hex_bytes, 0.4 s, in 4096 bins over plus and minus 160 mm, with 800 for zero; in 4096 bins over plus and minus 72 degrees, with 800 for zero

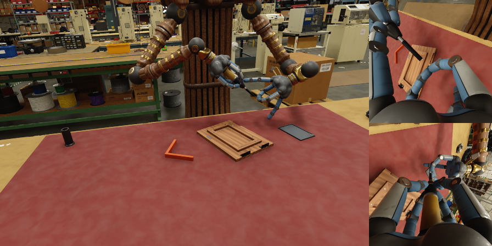R 261 347 1145, 74 66 -8, 40 -54 -74, 24, tips 0 -21 177, 23 0 178, 1 22 177, -20 2 178. L 369 448 1137, -82 56 9, 10 -1 99, 0, tips 0 7 163, 129 0 171, 0 -7 163, -126 0 172. Base. Camera 589, -2 44 90, 100 5 0

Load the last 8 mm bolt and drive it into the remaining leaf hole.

800800800800800800F418008008008008008008008008008008008008ED7F883781A7FD804FFF8008008008008008008008008007E58007E4800800800
